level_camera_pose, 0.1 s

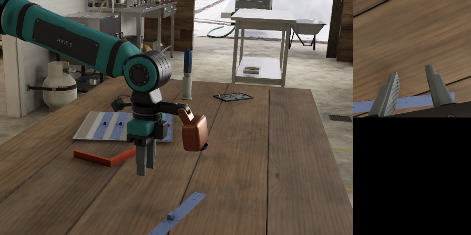R -57 425 1020, -1 100 1, 35 -1 94, 38. Base. Camera 502, 1 29 96, 100 -3 0
R486606505499600501535499594038 B500500500

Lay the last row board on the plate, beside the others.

R495608490499600500541500591043
